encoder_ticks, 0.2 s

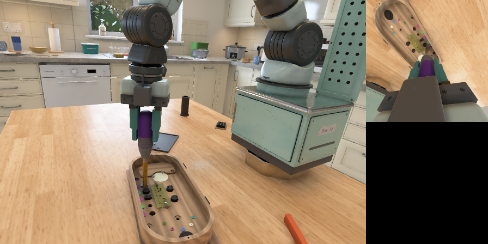R joints 10 38 14 113 -17 31 -42, 446 -20 167, 0 0 -100, 85 -52 0, 34. Camera 606 414 370, -47 -81 -35, -87 48 7
2159,2476,2210,3331,1851,2406,1566,34

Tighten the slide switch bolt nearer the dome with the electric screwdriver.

2164,2482,2215,3321,1856,2420,1560,0
